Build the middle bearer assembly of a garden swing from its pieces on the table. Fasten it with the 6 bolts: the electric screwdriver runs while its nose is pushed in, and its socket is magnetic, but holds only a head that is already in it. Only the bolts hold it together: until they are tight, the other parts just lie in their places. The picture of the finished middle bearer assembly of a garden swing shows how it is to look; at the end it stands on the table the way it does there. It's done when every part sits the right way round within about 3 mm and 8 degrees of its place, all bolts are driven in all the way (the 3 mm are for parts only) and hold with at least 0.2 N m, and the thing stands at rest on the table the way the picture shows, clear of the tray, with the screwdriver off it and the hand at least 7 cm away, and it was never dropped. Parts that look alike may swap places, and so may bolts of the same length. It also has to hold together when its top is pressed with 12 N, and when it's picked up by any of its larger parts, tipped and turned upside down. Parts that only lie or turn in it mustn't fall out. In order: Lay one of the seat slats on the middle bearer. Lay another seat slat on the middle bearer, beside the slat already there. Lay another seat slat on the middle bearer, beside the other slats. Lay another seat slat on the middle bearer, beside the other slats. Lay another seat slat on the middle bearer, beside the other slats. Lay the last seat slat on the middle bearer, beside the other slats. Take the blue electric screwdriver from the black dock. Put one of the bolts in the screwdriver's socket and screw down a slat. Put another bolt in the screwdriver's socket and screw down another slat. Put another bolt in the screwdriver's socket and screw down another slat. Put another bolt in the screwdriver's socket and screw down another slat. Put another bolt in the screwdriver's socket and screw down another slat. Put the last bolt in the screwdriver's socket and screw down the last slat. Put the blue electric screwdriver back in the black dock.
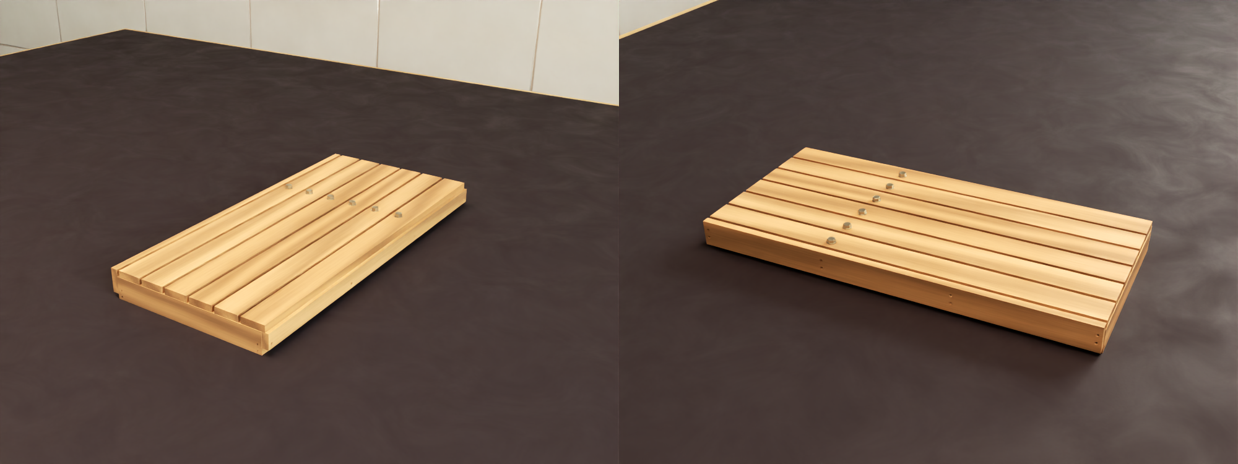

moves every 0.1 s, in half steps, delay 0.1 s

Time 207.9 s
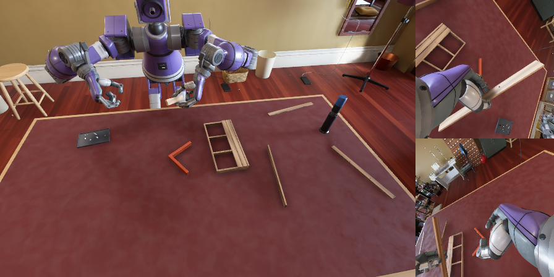C547 R419623415584553512488539409016t517525606i517568608m507543574r490540566e332628473 L470632426409540485459424550015t515468624i524438625m506438625r490456556e548621501

R464530505482488533500 L536532497520492466500
R464532505482488533500 L534534495517492465500
R464532505484488533500 L534536495515492465500
R462534505486486531500 L534534495516492467500
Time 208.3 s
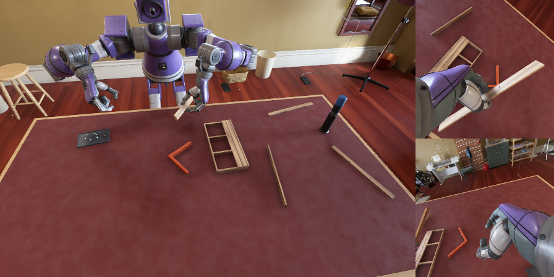C547 R410631416567574509488523403016t517525606i517568608m507543574r490540566e328626476 L479640425423563488438431537015t515468624i524438625m506438625r490456556e545617496

R462534503486484531500 L536532493516490467500
R462536503486486533500 L536530493514488467500
R464538505488486533500 L536530495514488467500
R464538505488484533500 L536532497513488465500e480484477
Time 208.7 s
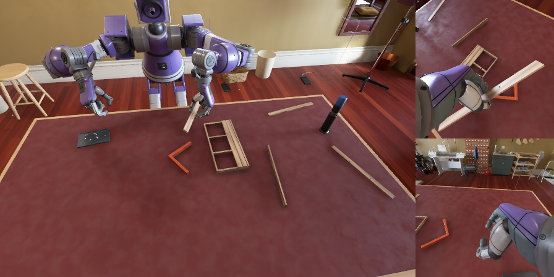C547 R401639416546588507495510401016t517525606i517568608m507543574r490540566e325626480 L488648424442581491420445524015t515468624i524438625m506438625r490456556e541615491

R464538503490484533500e487494515 L534532495513488465500
R464536501492484533500 L534530493511488465500e476474478
R464534501490482533500 L534530495509488465500e474464480
R468536504492484533500e493500511 L532532498509488465500e472466480
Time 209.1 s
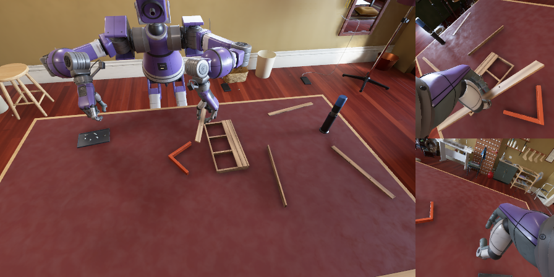C547 R392647417522598504506502400016t517525606i517568608m507543574r490540566e323625483 L496655423466594495406467512015t515468624i524438625m506438625r490456556e536611487

R472528504494486529500 L534530497509486465500e468464476
R478524506497490520500 L534532497509486465500e464472477
R488510503499496510500e496500504 L534530495505486466500e460472475
R496506502500498504500 L536540495505486464500e454482471
